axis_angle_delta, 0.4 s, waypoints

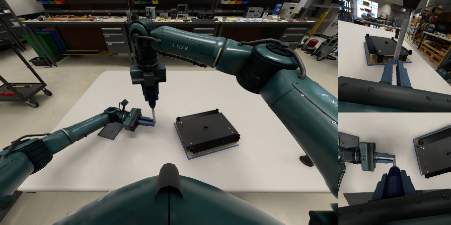R 481 68 1002, -1 1 -100, 17 -99 -1, 29. L 481 79 848, -17 -98 -7, -98 17 0, 10. Base. Head 0 45. Camera 111 0 1288, 71 0 -71, 0 -100 0

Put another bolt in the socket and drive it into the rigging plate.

right position: 0.0 0.0 0.3; rotation: -0.74 -0.67 -0.04 0.6; gripper: 0.0
left position: 0.0 0.1 0.0; rotation: -0.18 -0.23 0.96 0.1; gripper: 1.0
base: 0.0 -0.1 0.0
head: 0.1 0.0
